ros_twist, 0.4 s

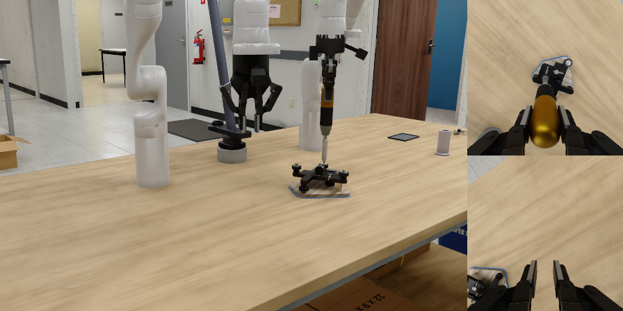R 461 -305 1001, 0 0 -100, -49 -87 0, 22. L 370 38 1026, 0 0 -100, 71 -71 0, 33. Camera 1216 -934 1189, -76 59 -26, 61 79 0

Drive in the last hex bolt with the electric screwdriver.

right_twist: {linear: {x: 0.000, y: 0.000, z: 0.000}, angular: {x: 0.00, y: 0.00, z: 0.00}}
right_gripper: {position: 0.022}
left_twist: {linear: {x: 0.000, y: 0.000, z: 0.000}, angular: {x: 0.00, y: 0.00, z: 0.00}}
left_gripper: {position: 0.000}
